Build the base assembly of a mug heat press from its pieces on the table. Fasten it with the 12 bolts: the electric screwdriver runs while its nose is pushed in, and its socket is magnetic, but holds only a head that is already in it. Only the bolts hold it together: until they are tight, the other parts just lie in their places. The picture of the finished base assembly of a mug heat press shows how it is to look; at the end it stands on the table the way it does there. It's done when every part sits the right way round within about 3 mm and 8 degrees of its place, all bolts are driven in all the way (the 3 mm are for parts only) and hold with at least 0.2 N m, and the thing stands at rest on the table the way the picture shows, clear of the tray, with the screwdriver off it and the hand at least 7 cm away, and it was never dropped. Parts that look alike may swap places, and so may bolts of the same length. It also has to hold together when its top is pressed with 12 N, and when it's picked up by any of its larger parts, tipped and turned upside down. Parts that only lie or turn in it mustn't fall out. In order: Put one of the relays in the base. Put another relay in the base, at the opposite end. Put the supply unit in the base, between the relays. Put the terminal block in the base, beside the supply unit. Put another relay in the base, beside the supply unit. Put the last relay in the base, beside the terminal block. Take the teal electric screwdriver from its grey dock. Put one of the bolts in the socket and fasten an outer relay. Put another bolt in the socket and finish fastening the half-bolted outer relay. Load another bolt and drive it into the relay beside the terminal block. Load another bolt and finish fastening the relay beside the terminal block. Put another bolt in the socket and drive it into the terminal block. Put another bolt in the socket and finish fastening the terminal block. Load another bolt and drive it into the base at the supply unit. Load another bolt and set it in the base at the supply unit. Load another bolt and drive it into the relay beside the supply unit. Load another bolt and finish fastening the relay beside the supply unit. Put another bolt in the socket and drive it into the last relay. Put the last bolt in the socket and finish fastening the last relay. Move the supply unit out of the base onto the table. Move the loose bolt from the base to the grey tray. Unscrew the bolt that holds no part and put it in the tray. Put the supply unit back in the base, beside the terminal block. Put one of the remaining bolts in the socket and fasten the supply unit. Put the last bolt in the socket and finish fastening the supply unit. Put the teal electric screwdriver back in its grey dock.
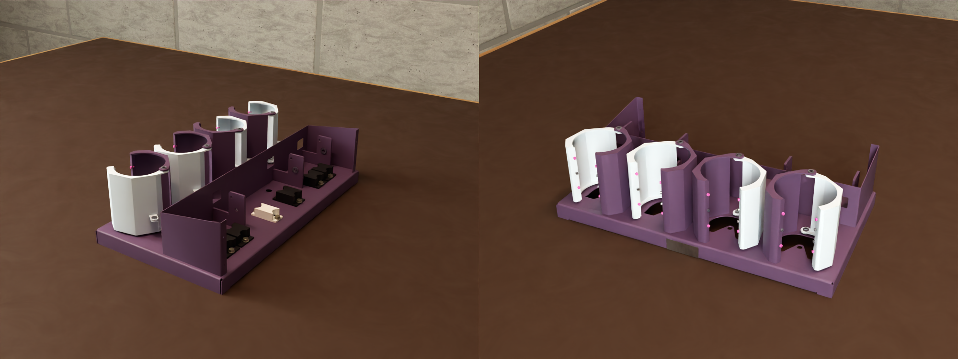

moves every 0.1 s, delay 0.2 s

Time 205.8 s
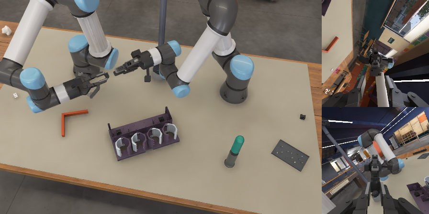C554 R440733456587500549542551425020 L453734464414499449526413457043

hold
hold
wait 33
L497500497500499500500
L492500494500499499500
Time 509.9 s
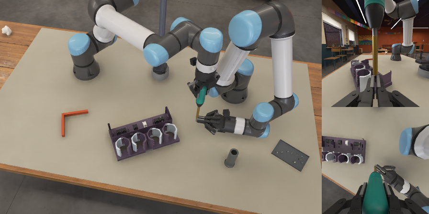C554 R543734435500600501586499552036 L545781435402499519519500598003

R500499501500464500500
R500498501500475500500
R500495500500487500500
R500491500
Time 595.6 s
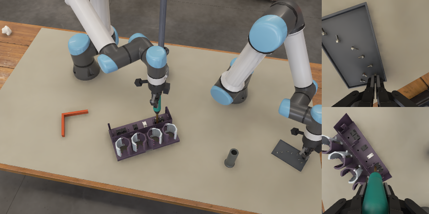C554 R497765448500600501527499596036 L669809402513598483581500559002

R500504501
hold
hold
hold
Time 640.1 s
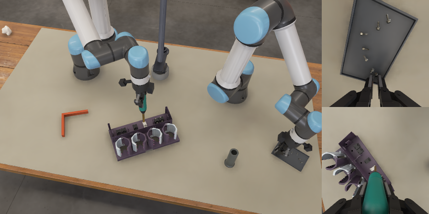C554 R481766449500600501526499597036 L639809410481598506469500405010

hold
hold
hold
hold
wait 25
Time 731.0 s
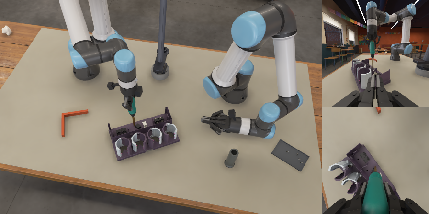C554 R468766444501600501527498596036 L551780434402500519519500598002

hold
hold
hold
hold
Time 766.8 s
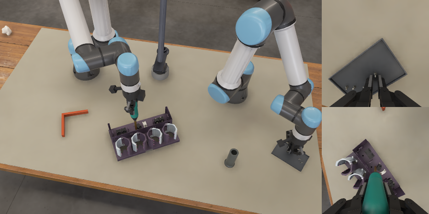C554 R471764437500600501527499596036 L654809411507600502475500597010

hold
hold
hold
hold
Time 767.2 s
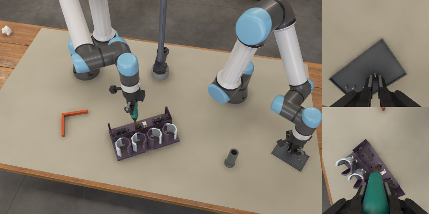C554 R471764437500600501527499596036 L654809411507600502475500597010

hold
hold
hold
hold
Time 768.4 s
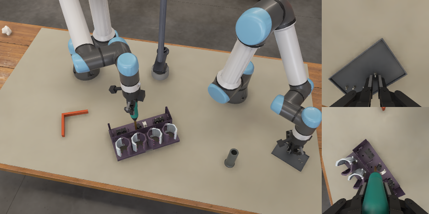C554 R471764437500600501527499596036 L654809411507600502475500597010

R500500500
R500502500
R500503500
R500504500
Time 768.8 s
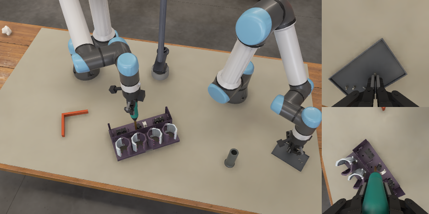C554 R471764437500600501527499596036 L654809411507600502475500597002

R500505500
R500505500
R500504500
hold
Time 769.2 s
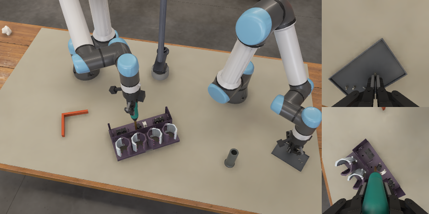C554 R472765437500600501527499596036 L654809411507600502475500597002

R500504501
R500499500500500500500
hold
hold
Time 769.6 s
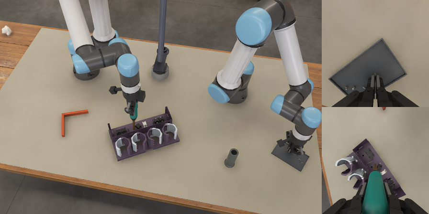C554 R472765437500600501527499596036 L654809411507600502475500597002

hold
hold
hold
hold
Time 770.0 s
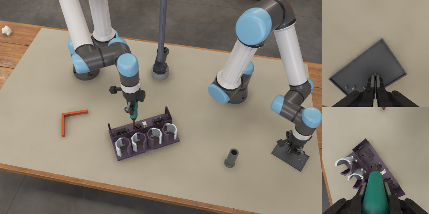C554 R472765437501600501527499596036 L654809411507600502475500597002

hold
hold
hold
hold
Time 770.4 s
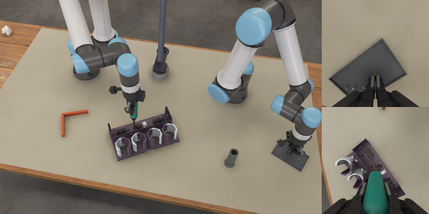C554 R472765437501600501527499596036 L654809411507600502475500597002

hold
hold
hold
hold
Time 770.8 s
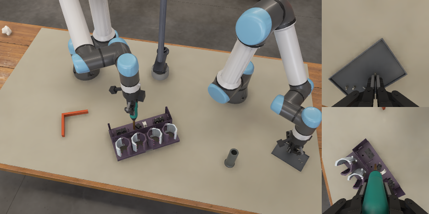C554 R472765437501600501527499596036 L654809411507600502475500597002

hold
hold
hold
hold
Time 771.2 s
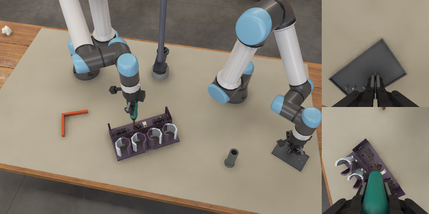C554 R472765437501600501527499596036 L654809411507600502475500597002

hold
hold
hold
hold
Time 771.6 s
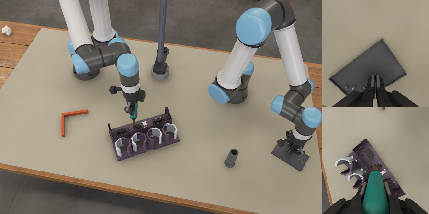C554 R472765437501600501527499596036 L654809411507600502475500597002

hold
hold
hold
hold
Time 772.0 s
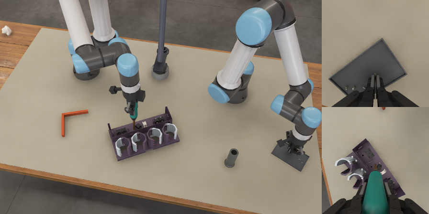C554 R472765437501600501527499596036 L654809411507600502475500597002

hold
hold
hold
hold
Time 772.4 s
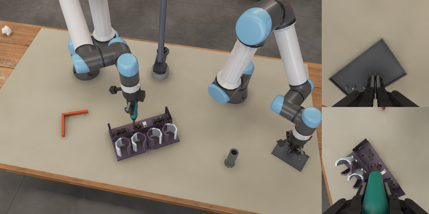C554 R472765437501600501527499596036 L654809411507600502475500597002

hold
hold
hold
hold
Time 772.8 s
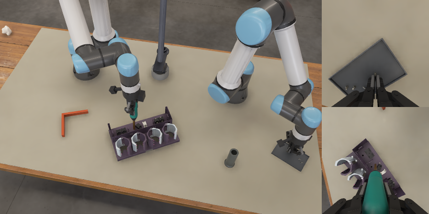C554 R472765437501600501527499596036 L654809411507600502475500597002

hold
hold
hold
hold
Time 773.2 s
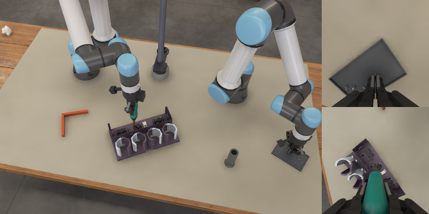C554 R472765437501600501527499596036 L654809411507600502475500597002

hold
hold
hold
hold
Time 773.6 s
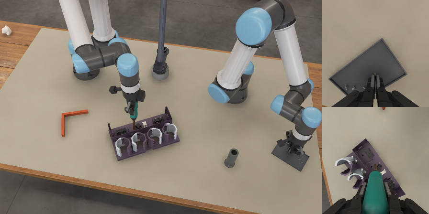C554 R472765437501600501527499596036 L654809411507600502475500597002

hold
hold
hold
hold
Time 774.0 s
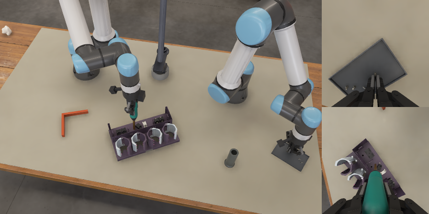C554 R472765437501600501527499596036 L654809411507600502475500597002

hold
hold
hold
hold
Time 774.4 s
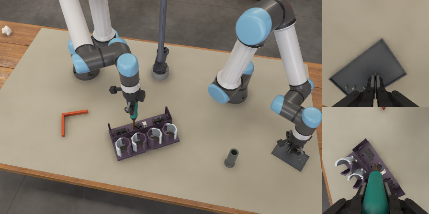C554 R472765437501600501527499596036 L654809411507600502475500597002

hold
hold
hold
hold
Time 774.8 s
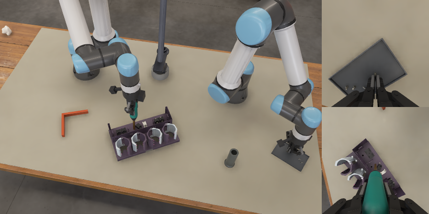C554 R472765437501600501527499596036 L654809411507600502475500597002

hold
hold
hold
hold
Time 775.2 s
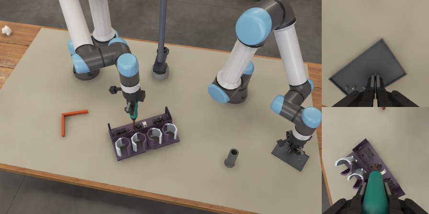C554 R472765437501600501527499596036 L654809411507600502475500597002

hold
hold
hold
hold
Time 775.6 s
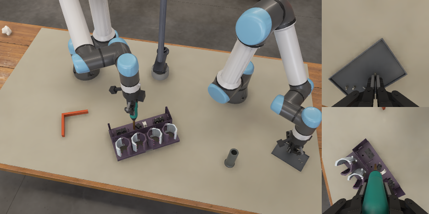C554 R472765437501600501527499596036 L654809411507600502475500597002

hold
hold
hold
hold
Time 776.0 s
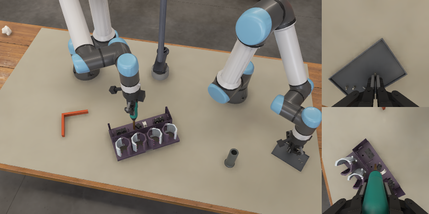C554 R472765437501600501527499596036 L654809411507600502475500597002

hold
hold
hold
hold
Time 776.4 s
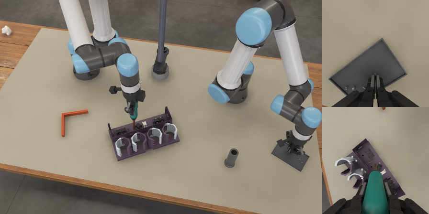C554 R472765437501600501527499596036 L654809411507600502475500597002

hold
hold
hold
hold
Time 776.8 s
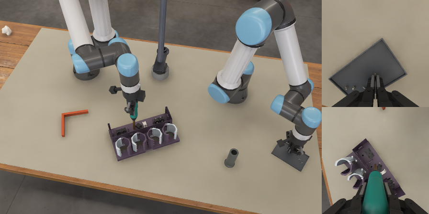C554 R472765437501600501527499596036 L654809411507600502475500597002

hold
hold
hold
hold
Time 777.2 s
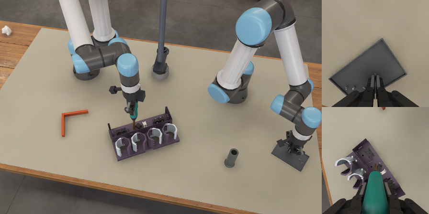C554 R472765437501600501527499596036 L654809411507600502475500597002

hold
hold
hold
hold
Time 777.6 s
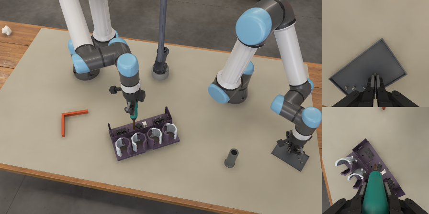C554 R472765437501600501527499596036 L654809411507600502475500597002

hold
hold
hold
hold
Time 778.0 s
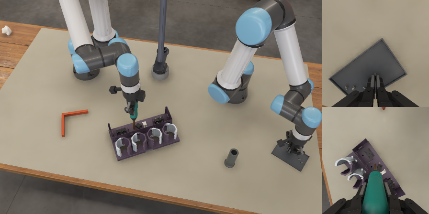C554 R472765437501600501527499596036 L654809411507600502475500597002

hold
hold
hold
hold
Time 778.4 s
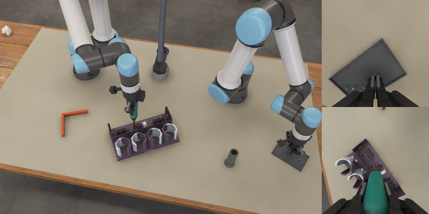C554 R472765437501600501527499596036 L654809411507600502475500597002

hold
hold
hold
hold
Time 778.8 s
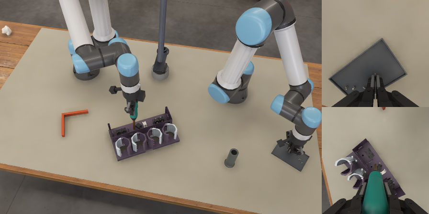C554 R472765437501600501527499596036 L654809411507600502475500597002

hold
hold
hold
hold
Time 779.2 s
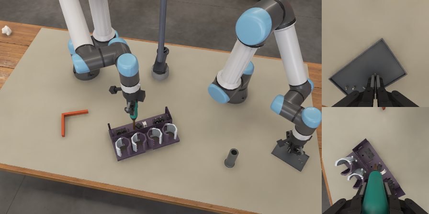C554 R472765437501600501527499596036 L654809411507600502475500597002

hold
hold
hold
hold
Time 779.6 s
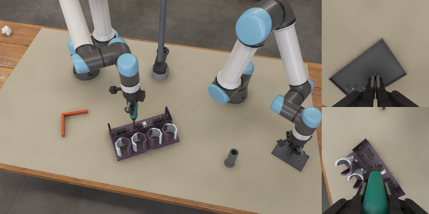C554 R472765437501600501527499596036 L654809411507600502475500597002

hold
hold
hold
hold
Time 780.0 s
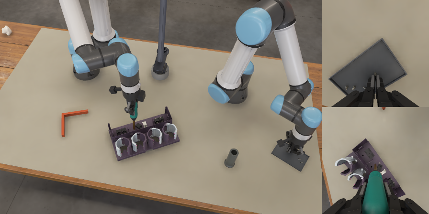C554 R472765437501600501527499596036 L654809411507600502475500597002

R500498500
R500495500
R500492500
R500490500
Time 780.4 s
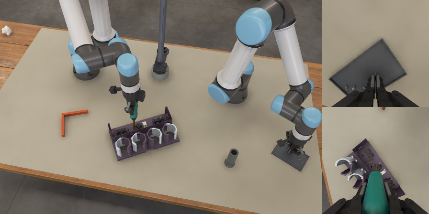C554 R472765437501600501527499596036 L654809411507600502475500597002

R500486500
R500480500
R500477501
R501477502
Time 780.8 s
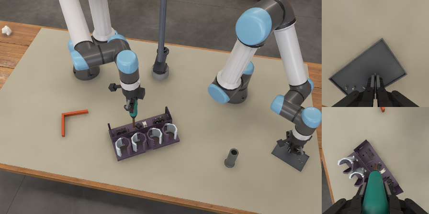C554 R472760438501600501527499596036 L654809411507600502475500597002

R503481507
R504486514
R504491517
R504494514
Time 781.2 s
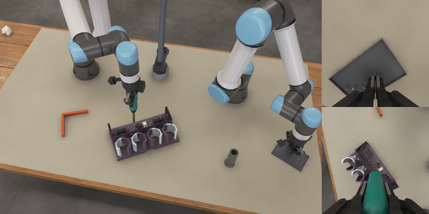C554 R472751440501600501527499596036 L654809411507600502475500597002

R503497509
hold
hold
hold
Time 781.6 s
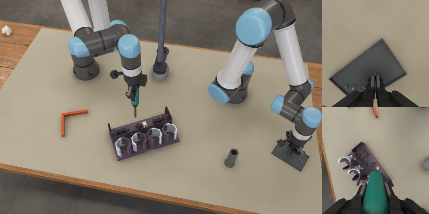C554 R474749445500600501527499596036 L654809411507600502475500597002

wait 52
R500497500
R502488501
R505478501500498500500
R521478506500491500500
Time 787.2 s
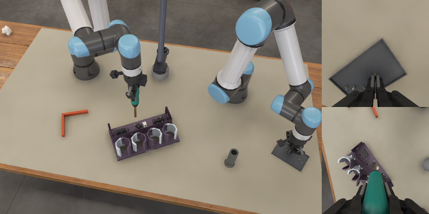C554 R474749445500600501527499596036 L654809411507600502475500597002

R538485511500485500500
R549493514500481501500
R552497514500479500500
R553501514500479499500
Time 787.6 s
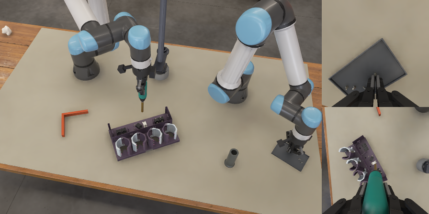C554 R485741448500600501511499599036 L654809411508600502475500597002

R553501514500479499500
R549503513500481499500
R543506512500483499500
R528513508500488499500
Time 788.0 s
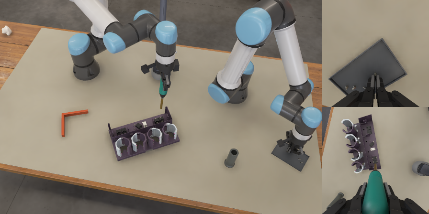C554 R508741454499600501480499598036 L654809412508600502475500597002

R515521504500494500500
R506527501500498499500
R501527500
R498522499
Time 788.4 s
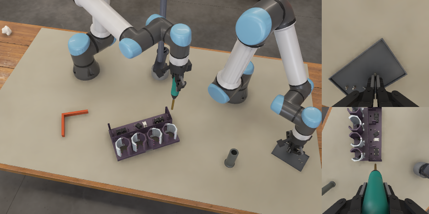C554 R519749457499600501466499594036 L654809412507600502475500597002

R498515499500500500500
R499507500
hold
R500499500
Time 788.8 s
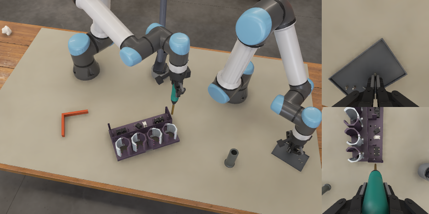C554 R518758457500600501465499594036 L654809411507600502475500597002

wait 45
R498499499
R496499499
R496499499
R497498499
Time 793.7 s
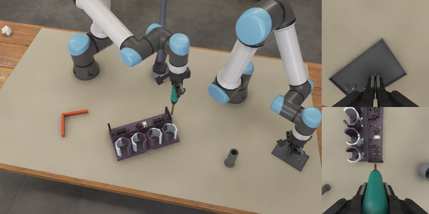C554 R518758457500600501465499594036 L654809411507600502475500597002

R497499498
R497499499
R497499499
R496499499
